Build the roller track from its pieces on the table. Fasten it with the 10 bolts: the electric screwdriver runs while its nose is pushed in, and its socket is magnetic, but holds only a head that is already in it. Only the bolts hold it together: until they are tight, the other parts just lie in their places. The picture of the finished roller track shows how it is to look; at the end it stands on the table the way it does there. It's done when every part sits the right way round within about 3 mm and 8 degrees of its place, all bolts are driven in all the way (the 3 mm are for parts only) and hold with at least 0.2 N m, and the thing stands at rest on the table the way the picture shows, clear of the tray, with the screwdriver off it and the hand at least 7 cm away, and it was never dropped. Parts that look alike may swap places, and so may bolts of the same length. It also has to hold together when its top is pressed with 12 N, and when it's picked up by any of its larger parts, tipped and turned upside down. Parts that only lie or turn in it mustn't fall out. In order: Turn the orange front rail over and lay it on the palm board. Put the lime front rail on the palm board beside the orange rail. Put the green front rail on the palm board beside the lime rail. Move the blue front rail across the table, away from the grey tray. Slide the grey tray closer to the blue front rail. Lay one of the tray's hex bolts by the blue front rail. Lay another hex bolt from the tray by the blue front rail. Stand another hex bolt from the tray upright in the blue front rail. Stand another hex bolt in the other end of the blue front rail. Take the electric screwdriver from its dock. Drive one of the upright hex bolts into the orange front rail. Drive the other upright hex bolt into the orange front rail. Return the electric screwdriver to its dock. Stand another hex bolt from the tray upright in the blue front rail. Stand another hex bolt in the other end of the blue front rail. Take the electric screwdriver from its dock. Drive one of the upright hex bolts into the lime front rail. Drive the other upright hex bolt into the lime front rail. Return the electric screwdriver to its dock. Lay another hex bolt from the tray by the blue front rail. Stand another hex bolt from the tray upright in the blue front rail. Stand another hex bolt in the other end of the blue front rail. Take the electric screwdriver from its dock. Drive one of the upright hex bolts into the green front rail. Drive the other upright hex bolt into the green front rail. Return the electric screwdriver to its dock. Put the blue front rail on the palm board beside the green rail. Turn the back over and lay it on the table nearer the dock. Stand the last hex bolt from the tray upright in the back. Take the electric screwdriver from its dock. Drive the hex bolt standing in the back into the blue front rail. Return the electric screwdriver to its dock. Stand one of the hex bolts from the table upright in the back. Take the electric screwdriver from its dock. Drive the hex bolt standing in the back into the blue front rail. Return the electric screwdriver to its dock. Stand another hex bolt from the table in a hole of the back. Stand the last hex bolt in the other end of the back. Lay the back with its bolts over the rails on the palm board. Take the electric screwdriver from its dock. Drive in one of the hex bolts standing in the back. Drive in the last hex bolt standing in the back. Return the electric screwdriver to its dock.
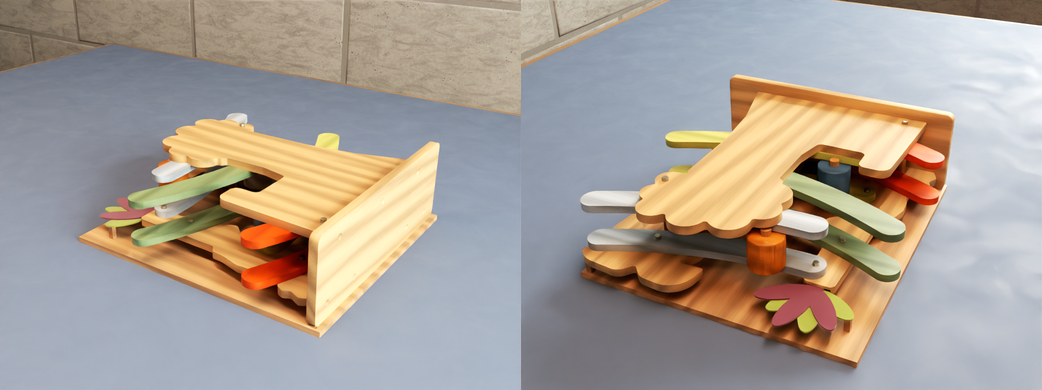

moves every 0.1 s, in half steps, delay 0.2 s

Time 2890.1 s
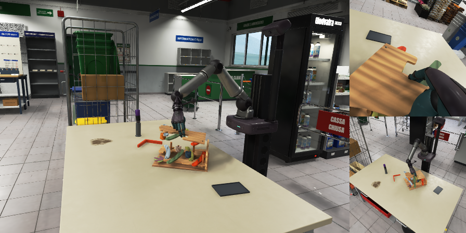C513 R516603601523597501485505401073t515502625i524597627m506583626r490544556l479542551e569505666

hold
hold
hold
hold
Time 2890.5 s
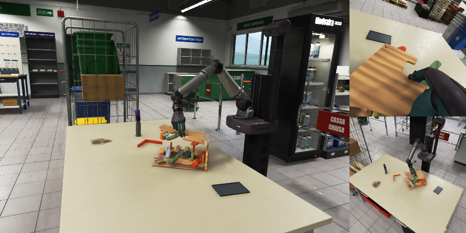C513 R516603601523597501485505401073t515502625i524597627m506583626r490544556l479542551e569505666

hold
hold
hold
hold
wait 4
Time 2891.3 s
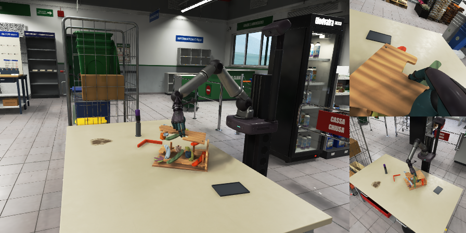C513 R516603601523597501485505401073t515502625i524597627m506583626r490544556l479542551e569505666

hold
hold
hold
hold
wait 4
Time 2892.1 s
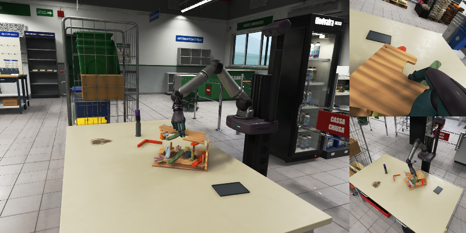C513 R516603601523597501485505401073t515502625i524597627m506583626r490544556l479542551e569505666

hold
hold
hold
hold
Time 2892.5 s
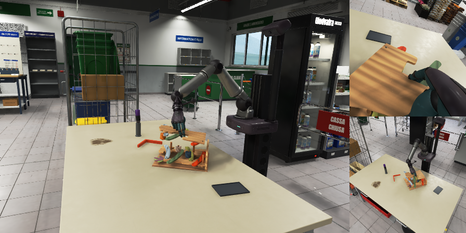C513 R516603601523597501485505401073t515502625i524597627m506583626r490544556l479542551e569505666

hold
hold
hold
hold
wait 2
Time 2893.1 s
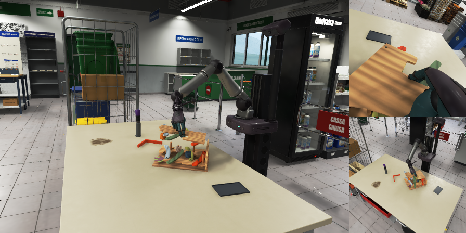C513 R516603601523597501485505401073t515502625i524597627m506583626r490544556l479542551e569505666

hold
hold
hold
hold
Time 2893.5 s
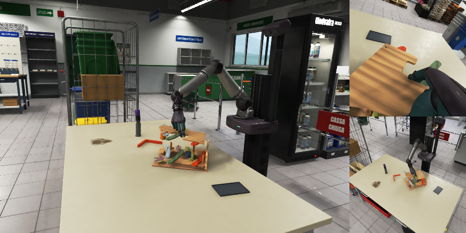C513 R516603601523597501485505401073t515502625i524597627m506583626r490544556l479542551e569505666

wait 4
Ri499495501
hold
hold
Ri500495501
hold
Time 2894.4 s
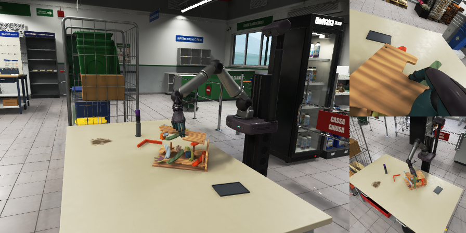C513 R516603601523597501485505401073t515502625i523597627m506583626r490544556l479542551e569505666

hold
hold
hold
hold
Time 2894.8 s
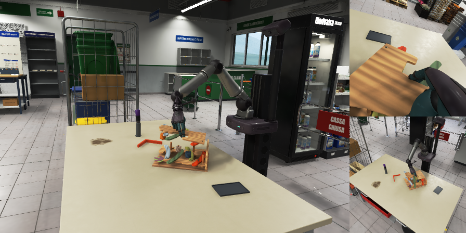C513 R516603601523597501485505401073t515502625i523597627m506583626r490544556l479542551e569505666

Rt500516500
R502498501
R503502502499500497500
R502508504500500493500
R502514504498500489500
R501516506496500488500
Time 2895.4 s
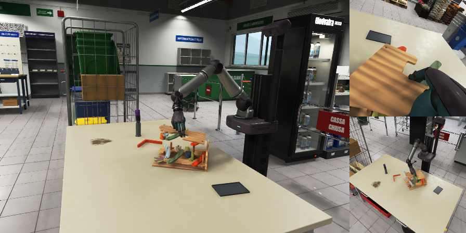C513 R516603601524597501485505401073t515502625i523597627m506583626r490544556l479542551e569506666

R502518504496500488500
R502518504498500489500
R503520502499500490500
R503522502
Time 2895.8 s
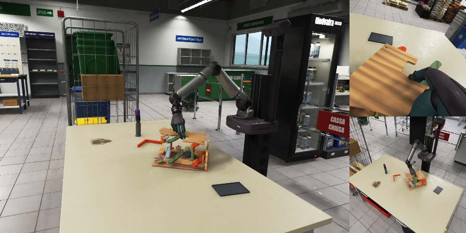C513 R516607601531595500485505401073t515502625i523597627m506583626r490544556l479542551e565510666

R505524503498500496500
R505524503
R505522503i501495501
R502522501
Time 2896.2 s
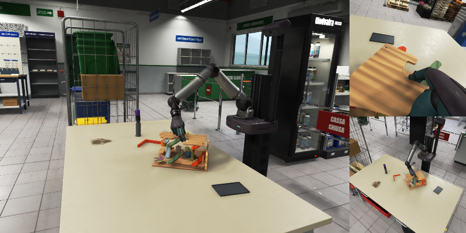C513 R517610601535594500486506401073t515502625i523597627m506583626r490544556l479542551e563512666

R500522500
R500526500i500495501
R500526500t500516500
R500522500
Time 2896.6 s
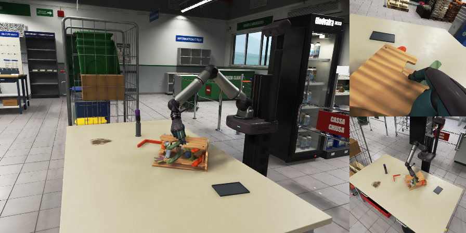C513 R517616601535594500486505401073t515502625i524597627m506583626r490544556l479542551e561515666

R500516500
hold
R501502503
R501498503
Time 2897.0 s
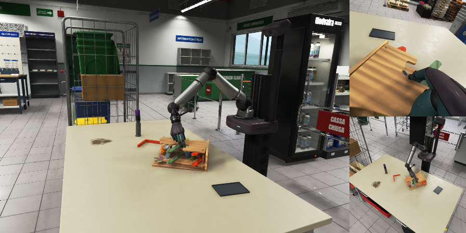C513 R517620601535594500485505401073t515502625i524597627m506583626r490544556l479542551e559517665

hold
hold
hold
hold
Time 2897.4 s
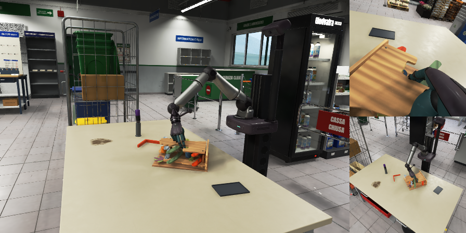C513 R517620601535594500485505401073t515502625i524597627m506583626r490544556l479542551e559517665

hold
hold
hold
hold
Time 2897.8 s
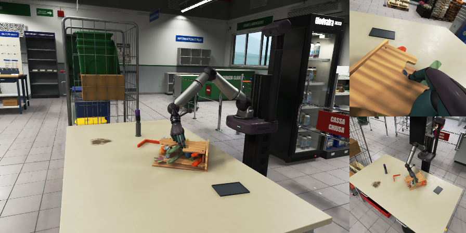C513 R517620601535594500486505401073t515502625i524597627m506583626r490544556l479542551e559517665

hold
hold
hold
hold
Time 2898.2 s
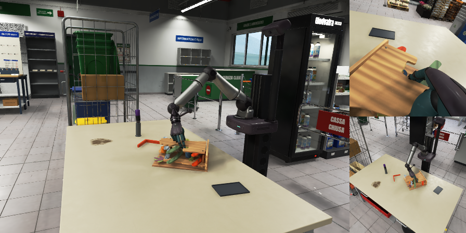C513 R517620601535594500486505401073t515502625i524597627m506583626r490544556l479542551e559517665

hold
hold
Rt501516500
hold
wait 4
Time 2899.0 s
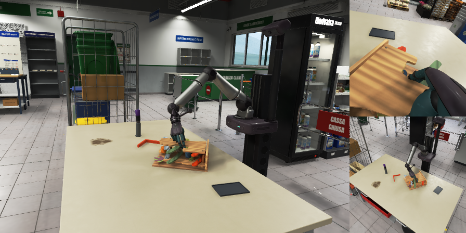C513 R517620601535594500486505401073t515502625i524597627m506583626r490544556l479542551e559517665

hold
hold
hold
hold
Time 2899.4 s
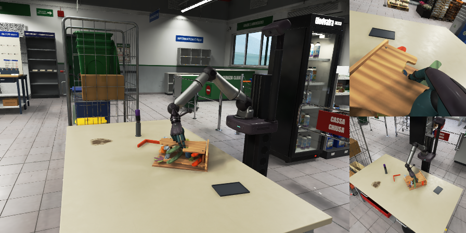C513 R517620601535594500486505401073t515502625i524597627m506583626r490544556l479542551e559517665

hold
hold
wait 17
Ri500496501
hold
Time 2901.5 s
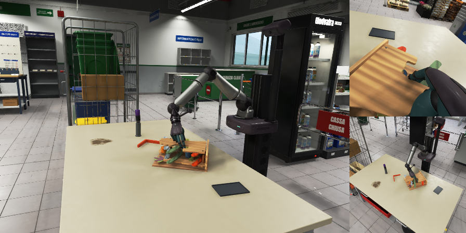C513 R517620601535594500486505401073t515502625i524597627m506583626r490544556l479542551e559517665

hold
hold
hold
hold
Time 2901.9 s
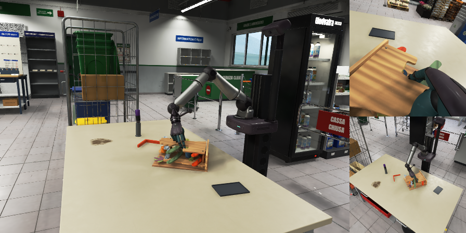C513 R517620601535594500486505401073t515502625i524598627m506583626r490544556l479542551e559517665

hold
hold
hold
hold
